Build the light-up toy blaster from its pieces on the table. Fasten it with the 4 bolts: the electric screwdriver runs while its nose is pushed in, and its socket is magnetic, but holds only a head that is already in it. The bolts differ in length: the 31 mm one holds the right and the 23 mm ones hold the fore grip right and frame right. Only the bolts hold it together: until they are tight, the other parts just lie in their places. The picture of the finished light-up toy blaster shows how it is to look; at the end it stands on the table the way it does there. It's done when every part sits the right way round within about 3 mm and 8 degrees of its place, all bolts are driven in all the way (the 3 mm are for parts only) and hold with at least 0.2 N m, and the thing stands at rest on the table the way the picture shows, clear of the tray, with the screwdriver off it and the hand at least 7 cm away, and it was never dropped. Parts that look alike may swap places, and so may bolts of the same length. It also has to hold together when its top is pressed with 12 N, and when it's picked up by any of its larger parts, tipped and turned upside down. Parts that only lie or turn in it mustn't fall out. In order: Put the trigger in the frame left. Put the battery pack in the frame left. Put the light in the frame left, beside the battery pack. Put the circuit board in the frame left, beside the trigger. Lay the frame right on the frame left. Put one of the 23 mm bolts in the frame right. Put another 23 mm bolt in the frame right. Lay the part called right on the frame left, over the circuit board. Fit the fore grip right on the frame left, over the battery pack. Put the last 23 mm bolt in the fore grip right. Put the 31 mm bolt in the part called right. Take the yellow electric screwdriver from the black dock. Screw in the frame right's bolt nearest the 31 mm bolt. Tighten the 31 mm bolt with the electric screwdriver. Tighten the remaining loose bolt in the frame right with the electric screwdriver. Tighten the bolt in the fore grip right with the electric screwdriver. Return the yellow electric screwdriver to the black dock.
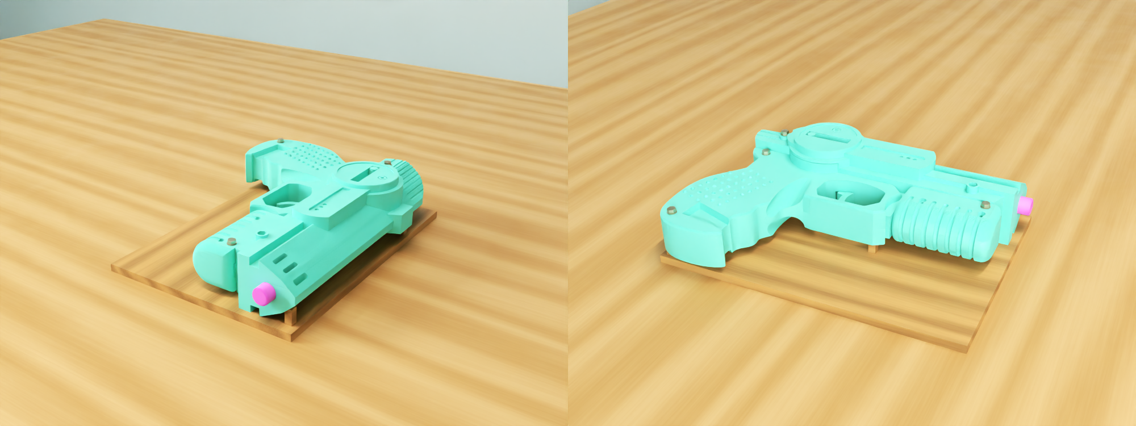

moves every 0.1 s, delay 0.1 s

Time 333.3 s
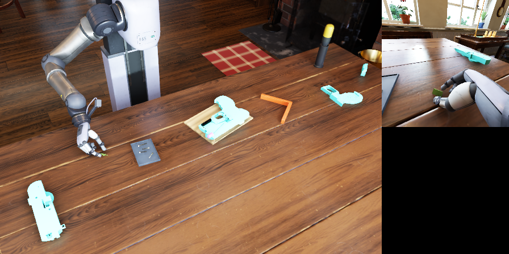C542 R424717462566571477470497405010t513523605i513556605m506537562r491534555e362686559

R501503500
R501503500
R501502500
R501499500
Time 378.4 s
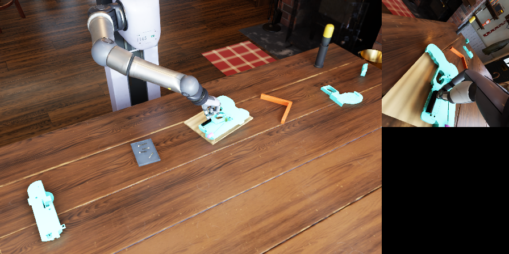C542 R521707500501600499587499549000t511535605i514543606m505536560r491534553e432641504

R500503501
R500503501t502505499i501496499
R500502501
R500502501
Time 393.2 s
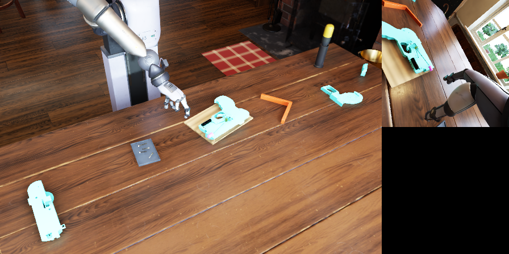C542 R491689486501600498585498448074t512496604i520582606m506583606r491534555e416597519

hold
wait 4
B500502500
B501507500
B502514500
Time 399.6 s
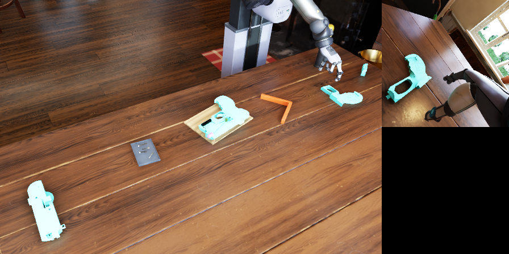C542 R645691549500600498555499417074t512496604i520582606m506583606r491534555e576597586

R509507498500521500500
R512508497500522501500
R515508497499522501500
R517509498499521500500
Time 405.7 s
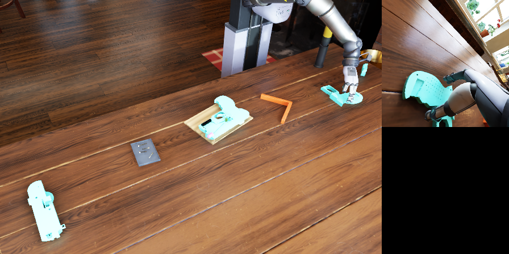C542 R670715544498600500491499400074t512496604i520582606m506583606r491534555e615623586

R500508501
R500505501
hold
hold
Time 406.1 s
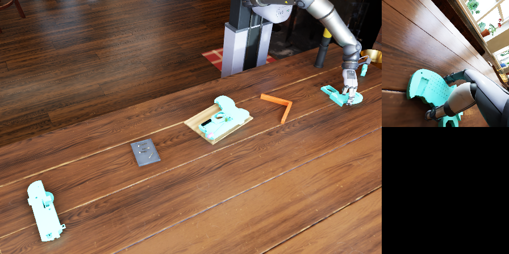C542 R670718544498600499491499400074t512496604i520582606m506583606r491534555e616625586

R500500501
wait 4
Rt500504500i500502499m500497500
Rt500512500i500494499m500489500
Rt500512500i500494499m500488500
Rt500511500i500494499m500488500
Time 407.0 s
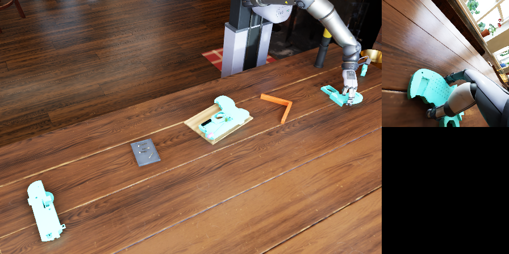C542 R670718544498600499491499400067t512501605i520581607m505580605r491534555e616625586

Rt500501500i500492499m500501500
Rt500499500i500490500
Rt500507500i500501500m500497499
Rt501516499i500501500m500493499r500500498
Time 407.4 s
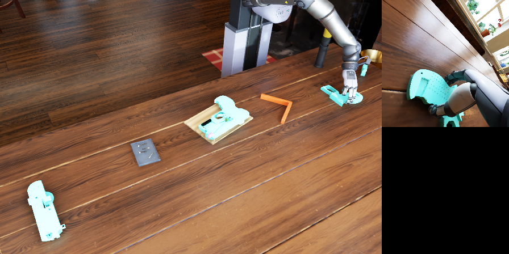C542 R670718544498600499491499400057t512504604i520573606m506575605r491534555e616625586

Rt502524498i499497500m500490499
Rt501519498i499493500r500500497
Rt501518498i500490500m499488499
Rr500500498
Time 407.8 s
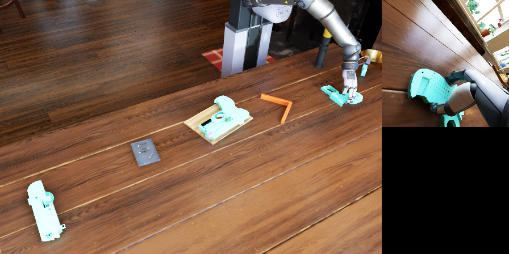C542 R670718544498600499491499400053t513509605i519574606m506575605r491534553e616626586

Rr500500498
Rt500519497m500488498r500500498
Rr500500498
Rr500501498
Rr500501498
Rr500501498
hold
Rr500501499
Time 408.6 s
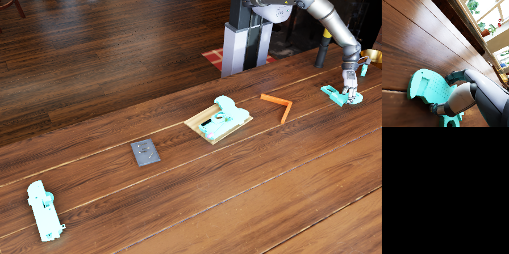C542 R670718544498600499491499400053t513508604i520573606m506574605r491535547e616626586

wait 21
R500495500
R499485500
R500473500
R500461500e489478501
R501458501
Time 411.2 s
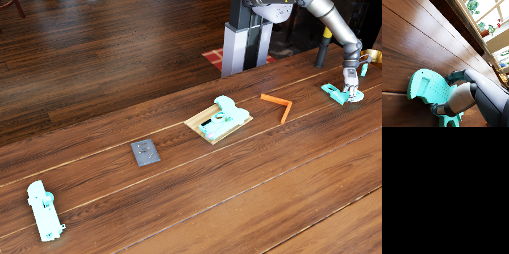C542 R670714544498600499491499400053t512508604i520573606m506574605r491536547e615623587

R500461501i500492500
R500471502
R500484502
hold
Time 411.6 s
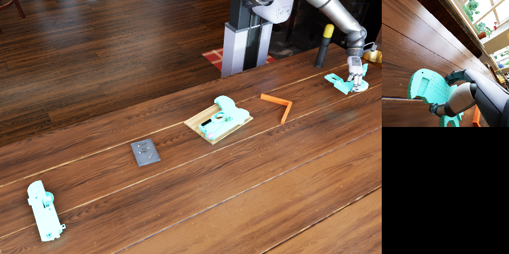C542 R670701544499600499491499400053t512508604i520573606m506574605r491536547e611615588

hold
hold
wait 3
B499499500
B495491500
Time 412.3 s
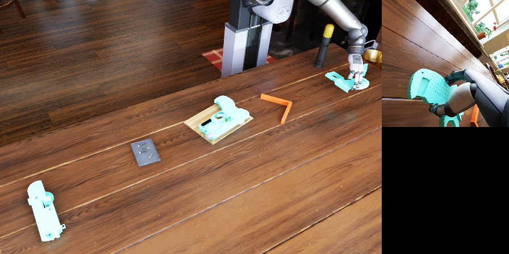C542 R670700544498600499491499400053t512508604i520573606m506574605r491536547e611614588

R499498501 B488478500
B480465500
B475456500
B473452500
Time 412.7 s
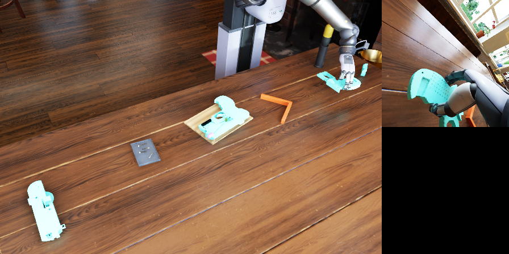C542 R658700544498600499491499400053t512508604i520573606m506574605r491536547e601614588

B474454500
B477461500
B483472500
B492486500
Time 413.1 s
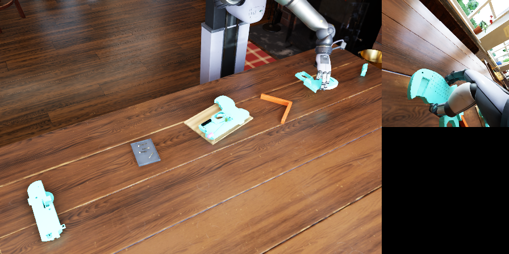C542 R636700544499600499491499400053t512508604i520573606m506574605r491536547e579614587

Ri499492500
hold
hold
hold
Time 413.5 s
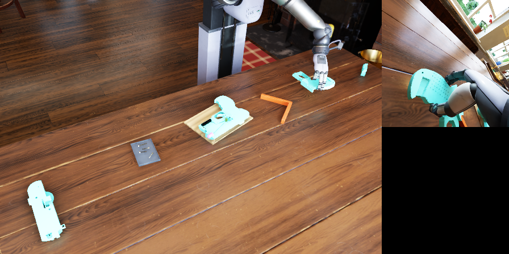C542 R635700544498600499491499400053t512508604i520573606m506574605r491536547e575614587

hold
hold
hold
hold
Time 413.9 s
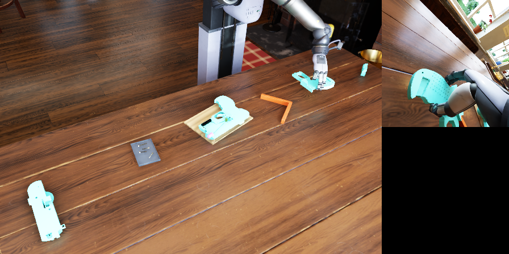C542 R634700544498600499491499400053t512508604i520573606m506574605r491536547e575614587

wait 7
R497499500500498500500
R491499499500495500500
R482499497500491500500
R475498496499486500500
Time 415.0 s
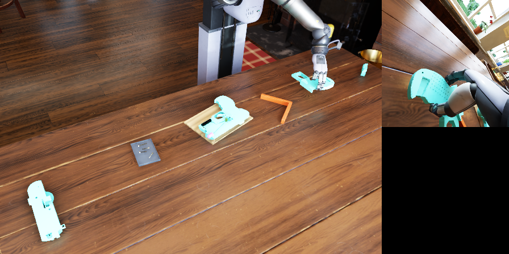C542 R633700543498600499494499400053t512508604i520573606m506574605r491536547e574613587

R469497494499483500500
R465497494499481501500
R462498493500479501500i500492500e460485491
R462499494500479501500
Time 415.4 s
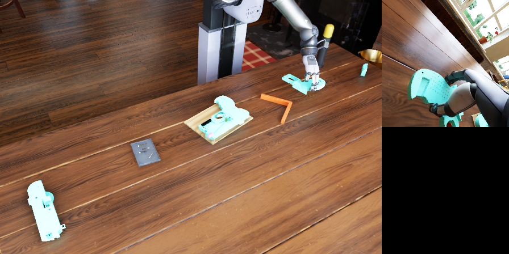C542 R624699541498600498513498401053t512508604i520573606m506574605r491536547e565607585

R462499494500479501500
R462499494500479501500
R462498493500479501500
R462498493499479500500
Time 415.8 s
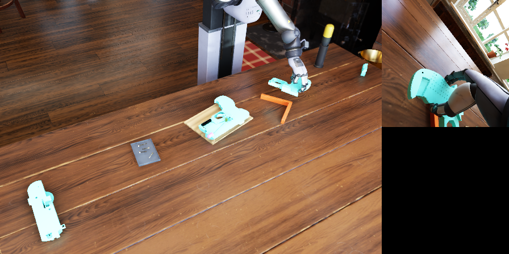C542 R610699539498600497538498408053t512508604i520573606m506574605r491536547e550603583

R462498493499478500500
R461498494499478500500
R461499494500479501500
R462500495500479501500
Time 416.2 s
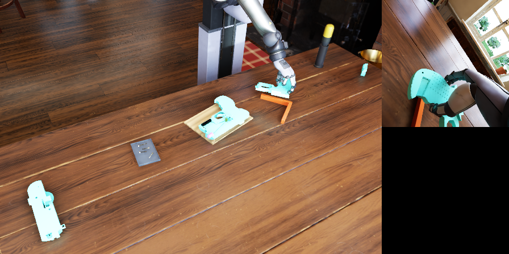C542 R596699536499600496562497421053t512508604i520573606m506574605r491536547e535602582

R462499494499479501500t501519498
R462499493499479501500
R461498493499479501500
R461498493500479501500
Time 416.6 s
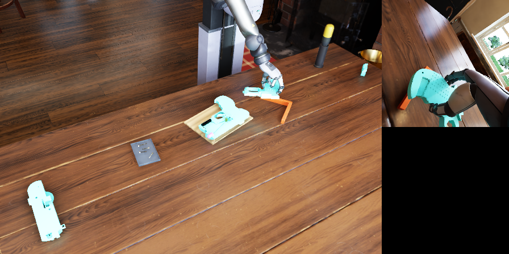C542 R582699534499600495580497440053t512508605i520573606m506574605r491536547e528600585

R462498493499478501500m499489498e492501501
R462498493500478501500
R462499493500479501500
R461499493500479501500
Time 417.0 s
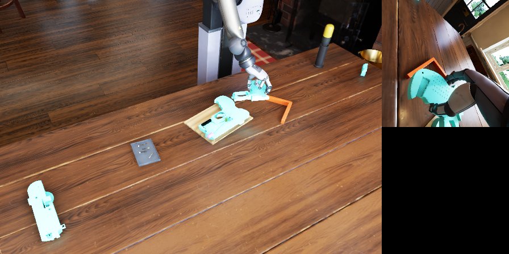C542 R569699531500600494593498464053t512508605i520573606m506574605r491536547e526599585

R462499493499479501500
R462499493499479501500e495512492
R463500493499479501500e501513490
R465502493500480501500e505516488
